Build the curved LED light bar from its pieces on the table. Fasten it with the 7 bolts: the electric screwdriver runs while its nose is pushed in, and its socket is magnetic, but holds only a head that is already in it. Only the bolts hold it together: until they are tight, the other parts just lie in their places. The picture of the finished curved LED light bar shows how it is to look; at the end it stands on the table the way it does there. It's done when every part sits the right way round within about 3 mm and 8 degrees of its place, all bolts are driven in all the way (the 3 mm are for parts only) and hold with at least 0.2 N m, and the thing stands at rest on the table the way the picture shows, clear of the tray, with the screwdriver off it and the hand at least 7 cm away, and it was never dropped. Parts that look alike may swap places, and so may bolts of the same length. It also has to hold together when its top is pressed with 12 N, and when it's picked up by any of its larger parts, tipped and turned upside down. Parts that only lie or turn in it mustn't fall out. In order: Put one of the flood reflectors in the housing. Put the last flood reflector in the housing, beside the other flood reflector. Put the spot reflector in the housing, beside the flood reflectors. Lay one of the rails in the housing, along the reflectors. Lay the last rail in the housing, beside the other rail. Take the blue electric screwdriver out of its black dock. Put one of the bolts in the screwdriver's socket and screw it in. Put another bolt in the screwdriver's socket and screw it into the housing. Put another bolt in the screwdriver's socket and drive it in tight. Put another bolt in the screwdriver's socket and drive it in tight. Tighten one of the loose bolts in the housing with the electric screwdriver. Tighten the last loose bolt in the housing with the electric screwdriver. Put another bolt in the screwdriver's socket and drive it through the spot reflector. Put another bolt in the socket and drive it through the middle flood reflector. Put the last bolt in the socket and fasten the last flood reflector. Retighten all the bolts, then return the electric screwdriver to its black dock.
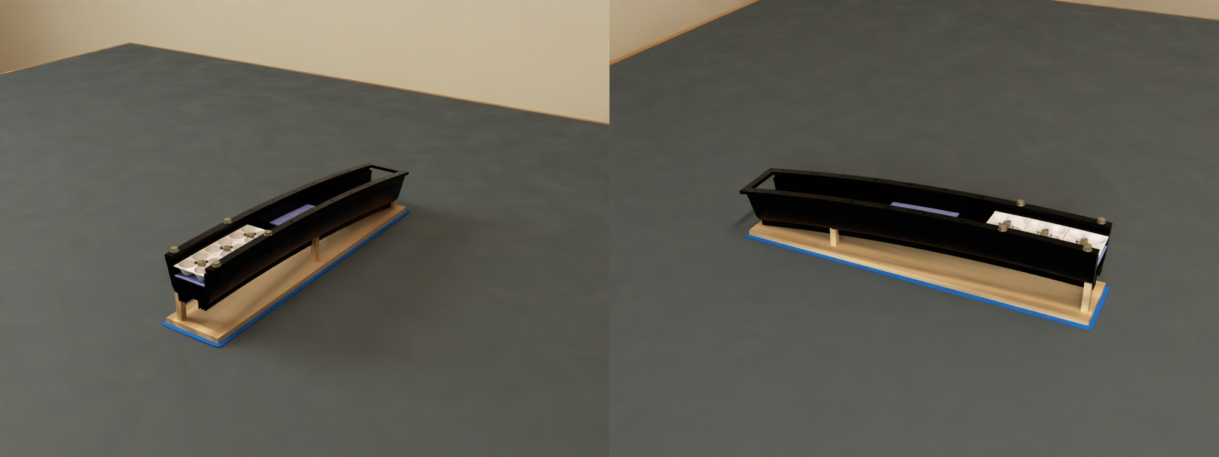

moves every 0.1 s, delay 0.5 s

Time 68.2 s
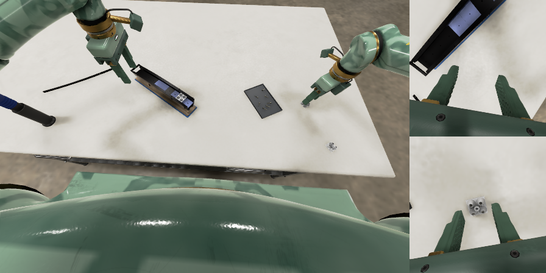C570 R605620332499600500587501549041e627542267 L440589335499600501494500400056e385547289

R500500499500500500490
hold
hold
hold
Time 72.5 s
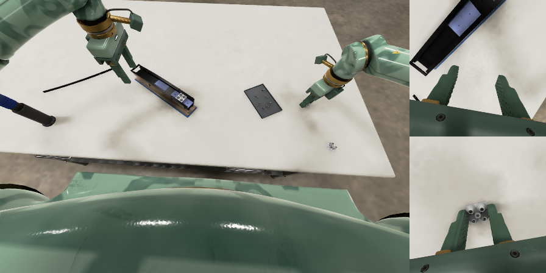C570 R605623332499600500587500549030e627543267 L440589335499600501494501400056e385547289

R474476495500511513500 L557491484492485467497
R463475493499517519500e506496490 L560489484490485465500e502530490
R454475491497521525500 L560487485488485465500
R448475490494523529500 L558486484486486465500
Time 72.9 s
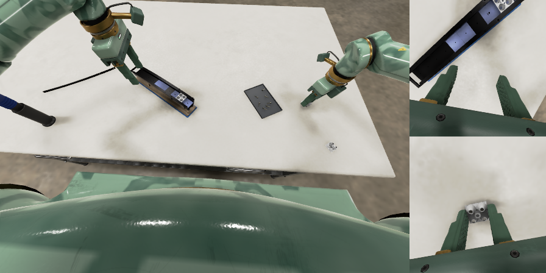C570 R605619332498600501588502548030e628542266 L451588333520598499505498400054e385550288

R446475488492523530500 L557486483484488465496
R446474487490522531500 L556486482483490464500
R445473487487521532500 L555486483483492465500
R445472488484520532500 L550486484483494468500
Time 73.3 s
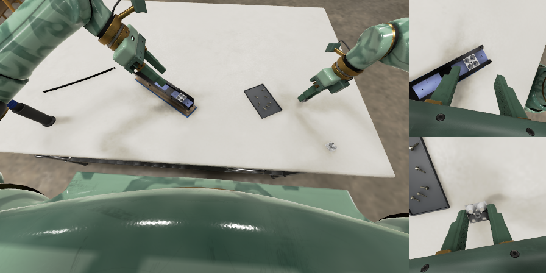C570 R590609329473596502593526527030e630540262 L476583327563577495521477405051e386561285

R445472489483518532500 L544487486484496472500
R446471489481515532500 L532491490488498478500
R447470490480513532500e497513501 L522494493492499484503
R449469490479511531500 L511497497496499492500
